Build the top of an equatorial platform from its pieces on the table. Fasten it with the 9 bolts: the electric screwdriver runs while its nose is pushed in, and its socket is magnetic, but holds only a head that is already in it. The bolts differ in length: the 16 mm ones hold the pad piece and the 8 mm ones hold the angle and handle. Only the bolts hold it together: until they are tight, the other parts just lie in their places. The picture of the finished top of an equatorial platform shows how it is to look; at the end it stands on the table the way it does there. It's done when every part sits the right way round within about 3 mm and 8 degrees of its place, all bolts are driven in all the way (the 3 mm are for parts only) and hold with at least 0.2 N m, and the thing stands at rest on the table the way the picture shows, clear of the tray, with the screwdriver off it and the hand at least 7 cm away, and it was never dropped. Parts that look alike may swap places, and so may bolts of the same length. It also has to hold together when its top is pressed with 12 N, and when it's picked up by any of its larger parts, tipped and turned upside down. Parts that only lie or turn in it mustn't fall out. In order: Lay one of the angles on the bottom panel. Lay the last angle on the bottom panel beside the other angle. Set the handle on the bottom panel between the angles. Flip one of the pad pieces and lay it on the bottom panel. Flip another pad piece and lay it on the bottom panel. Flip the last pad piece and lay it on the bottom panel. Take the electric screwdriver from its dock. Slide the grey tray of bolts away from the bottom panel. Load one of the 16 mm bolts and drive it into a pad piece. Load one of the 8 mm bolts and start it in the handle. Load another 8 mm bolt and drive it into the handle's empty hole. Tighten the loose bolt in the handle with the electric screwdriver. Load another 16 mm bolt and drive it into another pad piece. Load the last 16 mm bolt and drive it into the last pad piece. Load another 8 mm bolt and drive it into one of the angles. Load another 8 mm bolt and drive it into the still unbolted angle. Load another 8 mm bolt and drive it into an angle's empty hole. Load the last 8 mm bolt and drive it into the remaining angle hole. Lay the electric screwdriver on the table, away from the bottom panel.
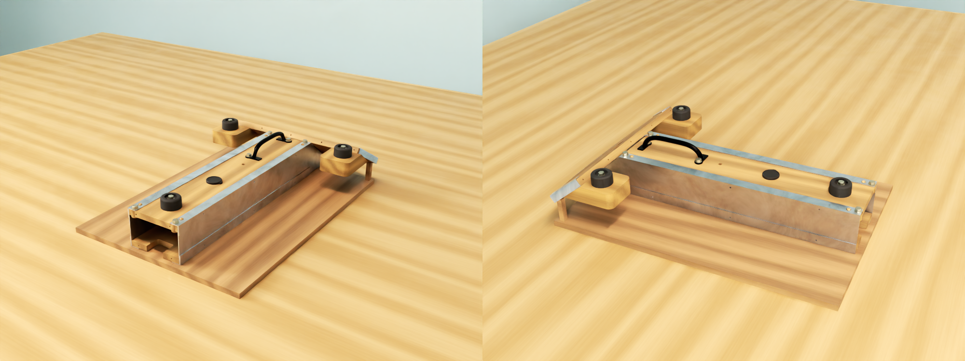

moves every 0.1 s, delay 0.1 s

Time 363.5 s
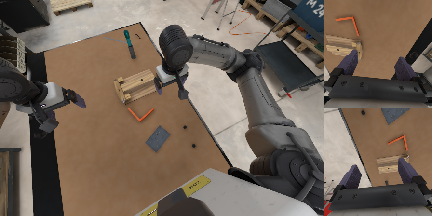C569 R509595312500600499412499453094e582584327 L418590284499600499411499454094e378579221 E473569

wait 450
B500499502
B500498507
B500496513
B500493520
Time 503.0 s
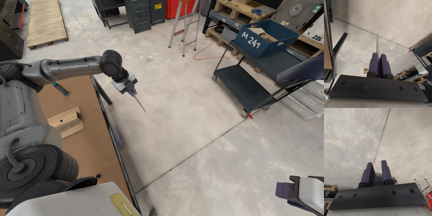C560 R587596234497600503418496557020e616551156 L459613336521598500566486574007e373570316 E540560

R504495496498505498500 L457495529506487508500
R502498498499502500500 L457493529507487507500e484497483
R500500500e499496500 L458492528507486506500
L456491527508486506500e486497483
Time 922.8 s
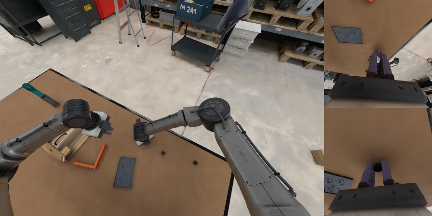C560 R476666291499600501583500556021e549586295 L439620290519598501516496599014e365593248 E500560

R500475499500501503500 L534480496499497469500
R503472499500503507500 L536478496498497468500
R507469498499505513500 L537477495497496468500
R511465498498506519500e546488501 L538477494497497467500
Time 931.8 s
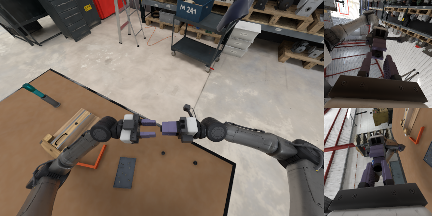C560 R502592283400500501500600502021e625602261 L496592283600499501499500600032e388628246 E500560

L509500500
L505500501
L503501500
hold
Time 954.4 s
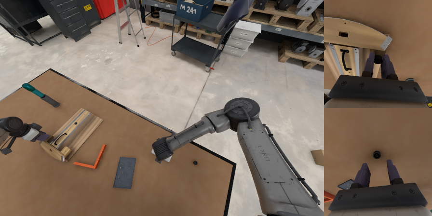C560 R502661269500600501590501456044e573585295 L326658293499600501412499547021e353588220 E500560

L500504499
L500502500
hold
hold
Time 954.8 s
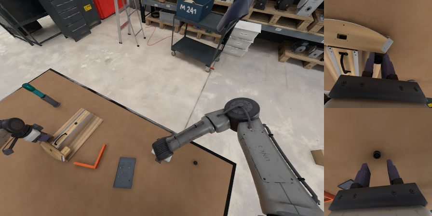C560 R501661269500600501590501456044e573585295 L326659292499600501412499547021e353589220 E500560

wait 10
L500501500500500500514
L500501500500500500509
hold
hold
hold
hold
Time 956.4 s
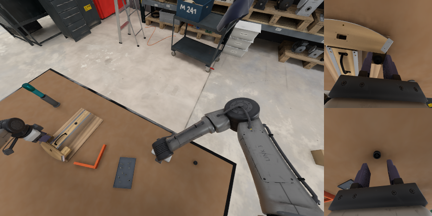C560 R502661269500600501590501456044e573585295 L326659292499600501412499547030e353589220 E500560

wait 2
L500499500
L500497500
L500492500
L500486500
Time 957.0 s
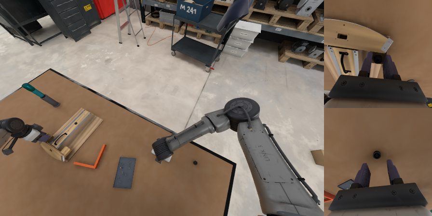C560 R502661269500600501590501456044e573585295 L326658292499600501412499547030e353588220 E500560

L500483500
L500482499
L500483499
L499487500
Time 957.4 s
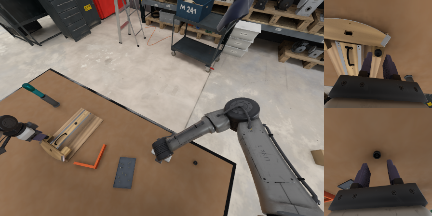C560 R502661269500600501590501456044e573585295 L326651292499600501412499547030e352584218 E500560

L499492501
hold
hold
L500500500
hold
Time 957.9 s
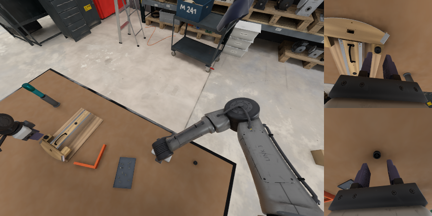C560 R502661269500600501590501456044e573585295 L326648292499600501412499547030e351582218 E500560

L500500500
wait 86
R500502501500500500495
R501505503
R502509504500500500495
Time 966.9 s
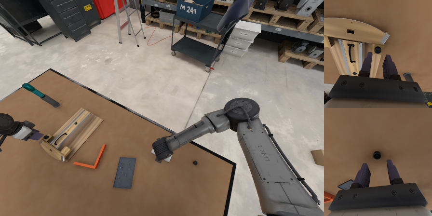C560 R502662270500600501590501456043e573585295 L326648292499600501412499547030e351582218 E500560

R503514507500500500495
R503516508
R502514505
R501511502
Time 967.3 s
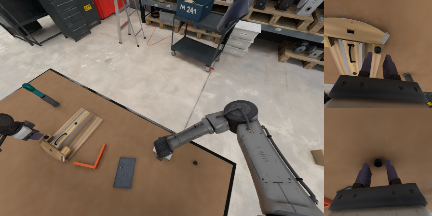C560 R503668273500600501590500456038e574588294 L326648292499600501412499547030e351582218 E500560

R500507500500500500496
R500504500
hold
hold
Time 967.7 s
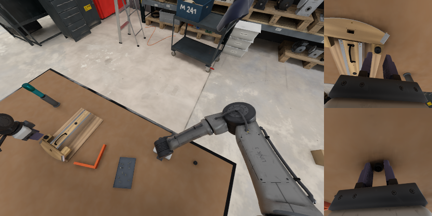C560 R503671273500600501590500456030e574590293 L326648292499600501412499547030e351582218 E500560

hold
R500500500
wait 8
R500500500500500500495
hold
R500500500500500500495
hold
R500500500500500500504
R500500500500500500504
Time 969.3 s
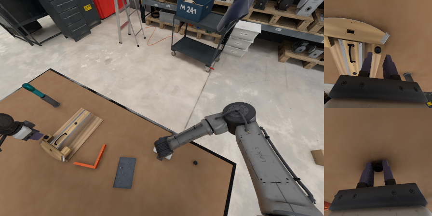C560 R503671273500600501590500456025e574590293 L326648292499600501412499547030e351582218 E500560

hold
hold
R500500500500500500504
R500500500500500500504
hold
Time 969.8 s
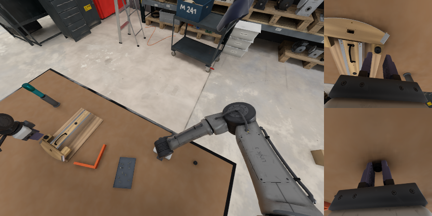C560 R503671273500600501590500456021e574590293 L326648292499600501412499547030e351582218 E500560

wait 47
L502499500500500500505
R500498500 L507498499500500498500
R500493500 L513496498500500496500
R499488500 L522493498500501494500
R499483500 L531490499500502491500
